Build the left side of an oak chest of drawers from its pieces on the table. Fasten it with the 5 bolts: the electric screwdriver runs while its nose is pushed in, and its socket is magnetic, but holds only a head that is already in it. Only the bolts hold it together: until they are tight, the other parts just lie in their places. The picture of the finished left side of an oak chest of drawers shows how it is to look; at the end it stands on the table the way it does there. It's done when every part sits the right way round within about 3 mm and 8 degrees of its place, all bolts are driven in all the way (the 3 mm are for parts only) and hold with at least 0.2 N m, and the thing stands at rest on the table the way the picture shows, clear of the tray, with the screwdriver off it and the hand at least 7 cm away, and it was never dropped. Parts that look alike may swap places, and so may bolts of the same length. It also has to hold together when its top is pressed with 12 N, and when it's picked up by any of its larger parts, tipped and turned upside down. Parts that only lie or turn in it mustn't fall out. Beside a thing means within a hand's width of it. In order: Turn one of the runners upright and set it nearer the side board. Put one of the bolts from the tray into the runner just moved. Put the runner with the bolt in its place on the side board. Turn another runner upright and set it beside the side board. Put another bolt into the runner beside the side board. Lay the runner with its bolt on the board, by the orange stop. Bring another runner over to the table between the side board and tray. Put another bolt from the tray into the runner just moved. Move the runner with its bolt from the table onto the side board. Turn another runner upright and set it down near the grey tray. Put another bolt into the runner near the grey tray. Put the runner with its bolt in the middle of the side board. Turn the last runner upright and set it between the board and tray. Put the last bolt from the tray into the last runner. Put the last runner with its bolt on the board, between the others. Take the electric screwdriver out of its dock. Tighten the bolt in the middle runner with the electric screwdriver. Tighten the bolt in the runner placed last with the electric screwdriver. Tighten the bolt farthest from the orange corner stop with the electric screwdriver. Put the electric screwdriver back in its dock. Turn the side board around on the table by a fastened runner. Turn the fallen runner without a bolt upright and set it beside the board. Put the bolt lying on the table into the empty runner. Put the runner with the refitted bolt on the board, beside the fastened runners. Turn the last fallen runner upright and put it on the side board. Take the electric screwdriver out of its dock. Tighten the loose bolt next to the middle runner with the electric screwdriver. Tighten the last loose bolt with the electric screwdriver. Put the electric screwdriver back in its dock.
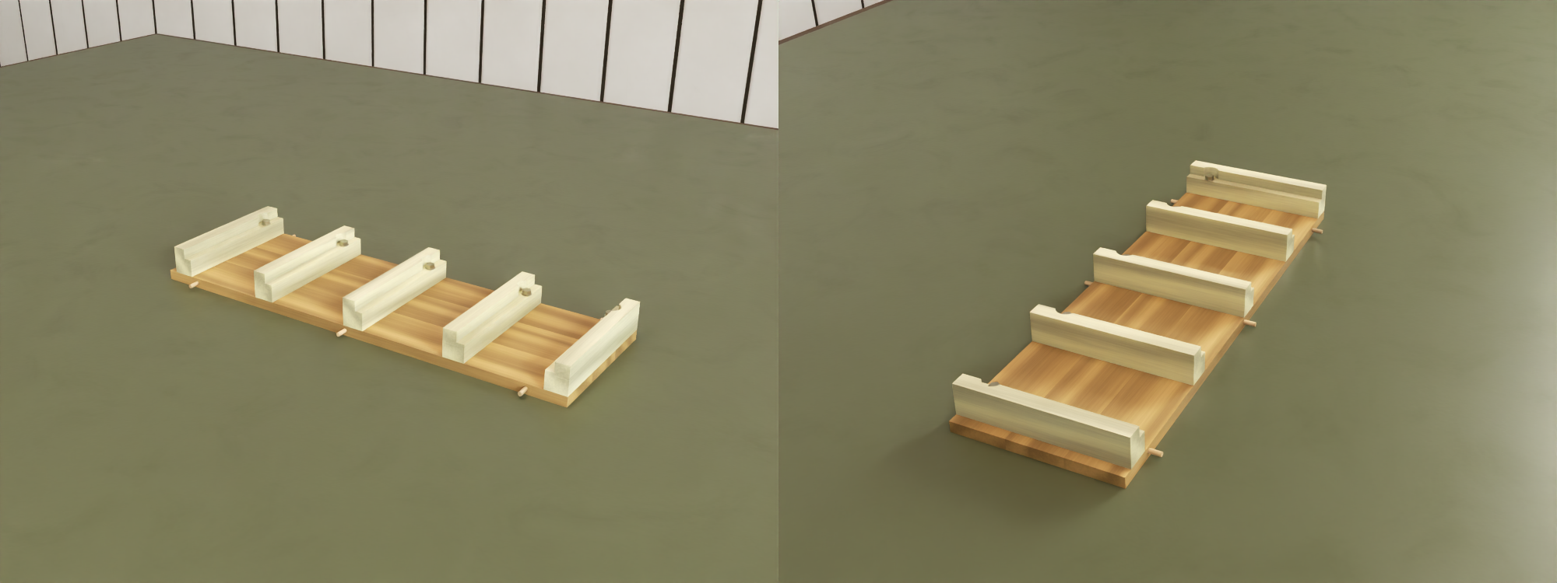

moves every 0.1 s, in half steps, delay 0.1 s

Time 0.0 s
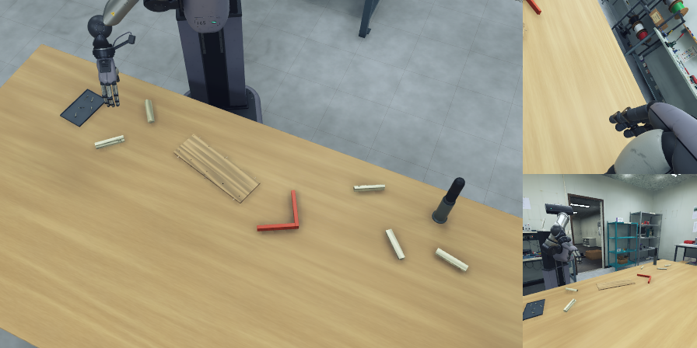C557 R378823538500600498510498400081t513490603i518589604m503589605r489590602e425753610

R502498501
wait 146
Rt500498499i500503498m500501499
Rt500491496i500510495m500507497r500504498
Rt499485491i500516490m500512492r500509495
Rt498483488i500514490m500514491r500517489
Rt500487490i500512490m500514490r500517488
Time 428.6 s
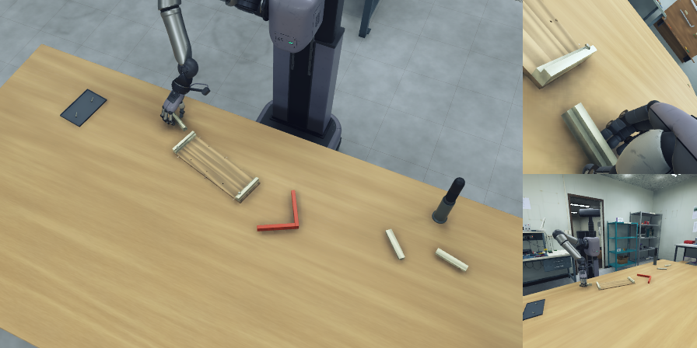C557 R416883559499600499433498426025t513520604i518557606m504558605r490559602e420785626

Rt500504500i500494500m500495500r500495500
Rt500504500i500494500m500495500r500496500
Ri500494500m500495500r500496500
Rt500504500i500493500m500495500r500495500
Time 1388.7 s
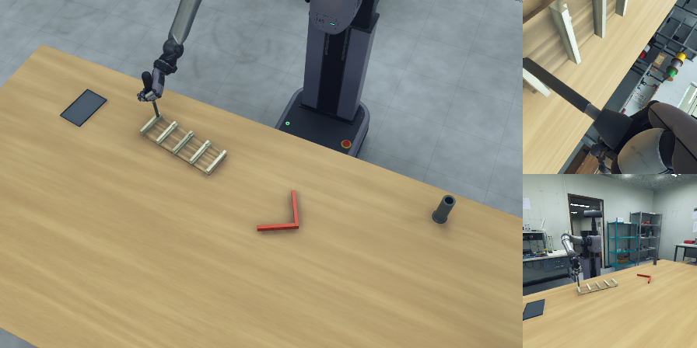C557 R390850554415542470537508407000t512539600i519537603m504529597r491533566e452793644

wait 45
R502502501
hold
R502506501
hold
R501506498
hold
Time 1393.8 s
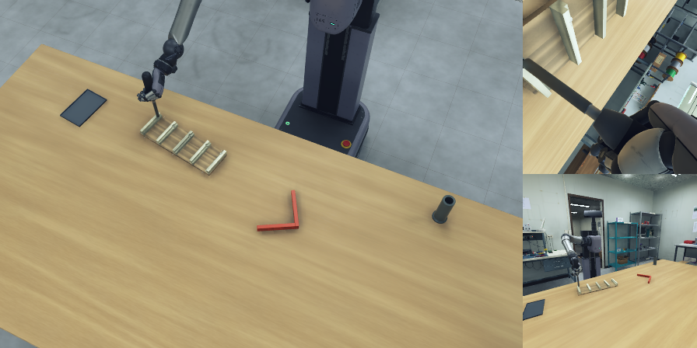C557 R390850554415542470537508407000t512539600i519537603m504529597r491533566e452793644

R501506498
hold
R502506501
hold
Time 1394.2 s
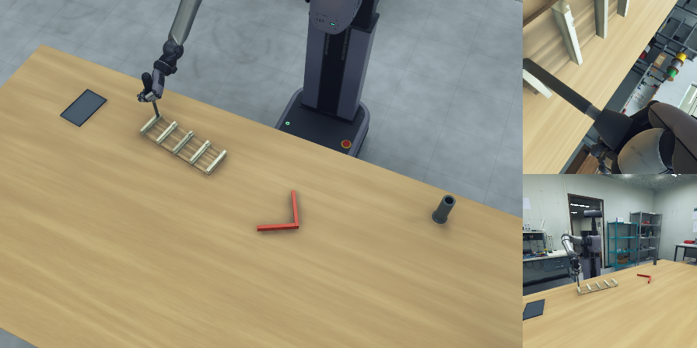C557 R390851554415542470537508407000t512539600i519537603m504529597r491533566e452793644

hold
Ri494482488
Ri493481488
R502506501
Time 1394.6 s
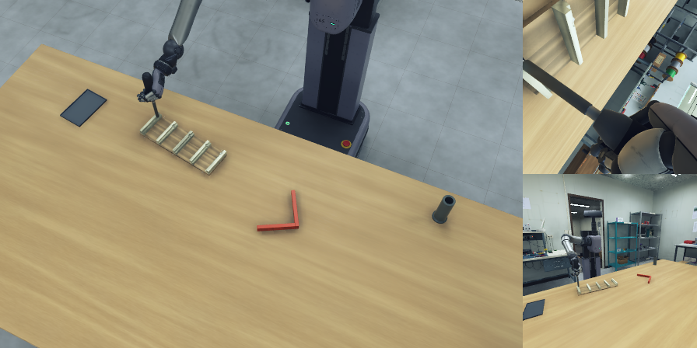C557 R390851554414542469537508407000t512539600i519537603m504529597r491533566e452794644

hold
Ri494482488
hold
R500508497
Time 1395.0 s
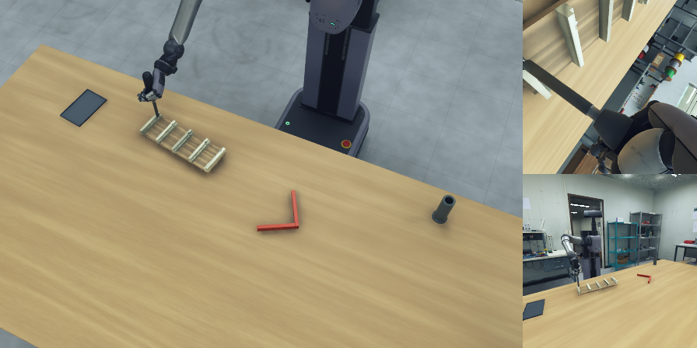C557 R390851554414541469537508407000t511539600i518536603m504529597r491533566e452794645

R501506498i494482488
hold
R503506500
hold
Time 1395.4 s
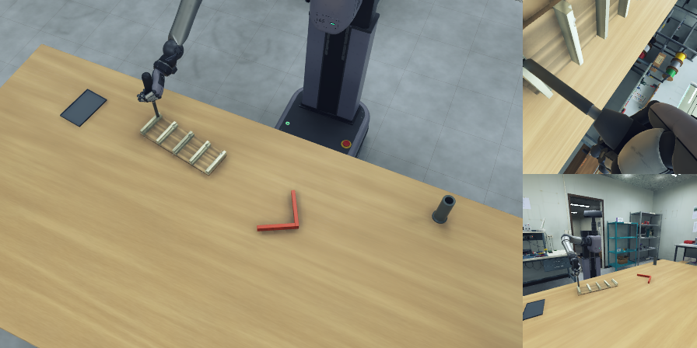C557 R390851554414542469537508407000t511539600i518536603m504529597r491533566e452794644

hold
hold
hold
hold
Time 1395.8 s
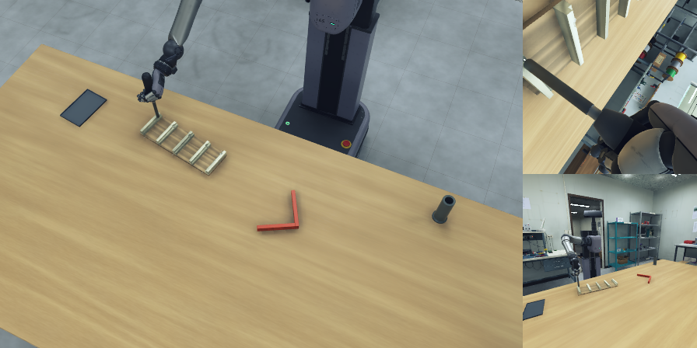C557 R390851554414542470537508407000t511539600i518536603m504529597r491533566e452794644

R503506500
hold
hold
hold
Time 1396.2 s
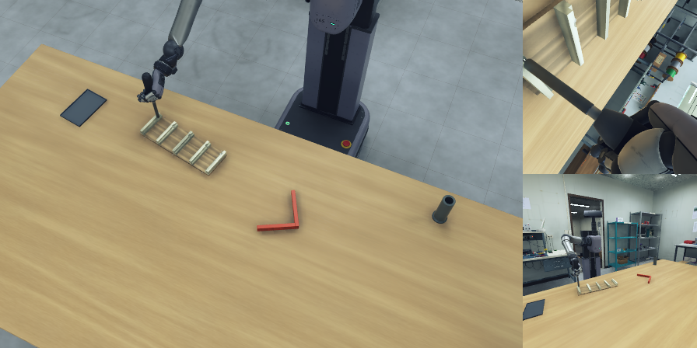C557 R390851554414542470537508407000t511539600i518536603m504529597r491533566e452794644

hold
R503506500
hold
hold
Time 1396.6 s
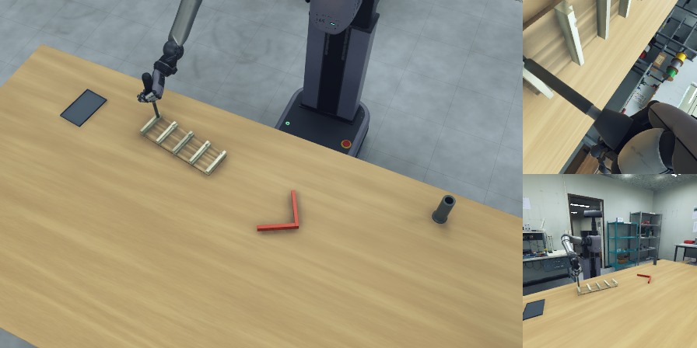C557 R390852554414542470537508407000t511539600i518536603m504529597r491533566e452794644

R503506500
hold
R502508501
hold
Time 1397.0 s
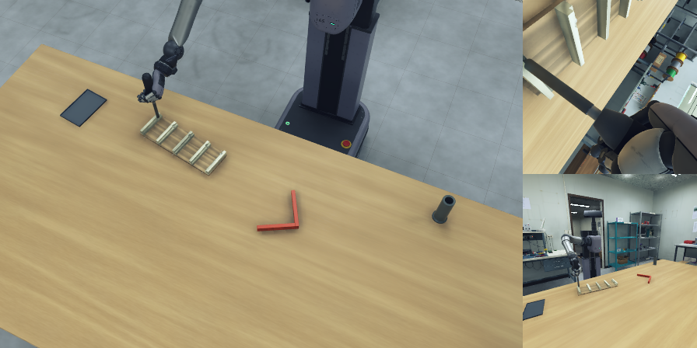C557 R390852554414542470537508407000t511539600i518536603m504529597r491533566e452794644

hold
R503508500
hold
R503508500
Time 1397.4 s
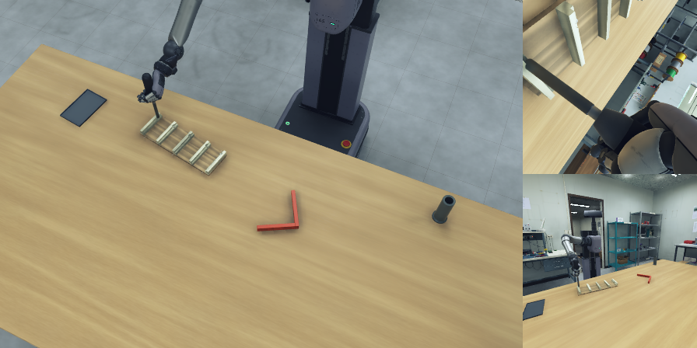C557 R390852554414542470537508407000t511539600i518536603m504529597r491533566e452795644

R503510500
hold
hold
hold
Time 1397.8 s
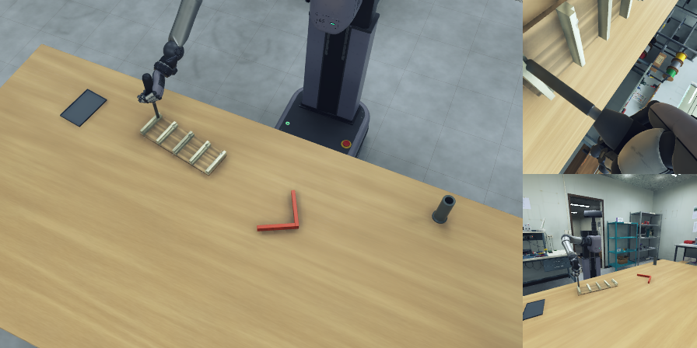C557 R390852554414542470537508407000t511539600i518536603m504529597r491533566e451795644

hold
hold
hold
hold
